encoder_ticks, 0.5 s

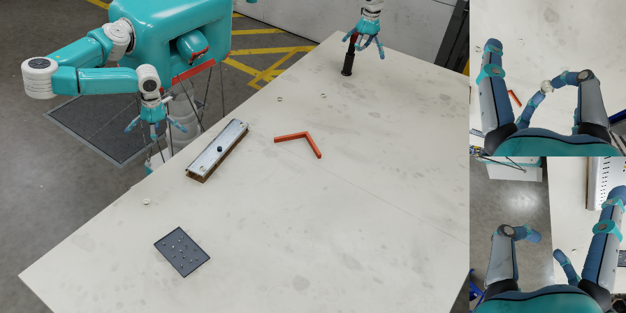R joints 66 91 -64 140 -87 80 -73, 308 -323 139, 0 0 -100, 74 -67 0, 30, tips 0 -22 111, 95 0 110, 0 22 111, -96 0 108. L joints 86 68 -68 62 -85 100 104, 554 457 243, -1 0 -100, -2 100 0, 18, tips 0 16 111, 83 0 118, 0 -15 111, -83 0 118. Torso joints 382. Base. Camera 1266 -885 1091, -52 50 -70, 69 72 0
2802,3079,1323,3638,1060,2963,1220,30,0,-22,111,95,0,110,0,22,111,-96,0,108,3023,2822,1279,2754,1083,3182,3234,18,0,16,111,83,0,118,0,-15,111,-83,0,118,382,0,0,2048

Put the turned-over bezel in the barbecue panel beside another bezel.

2828,2990,1321,3577,1049,3000,1184,29,0,-21,111,96,0,109,0,22,111,-96,0,108,2975,2946,1296,2876,1110,3166,3288,3,0,14,109,82,0,118,0,-10,108,-84,0,118,382,-1,2,2020
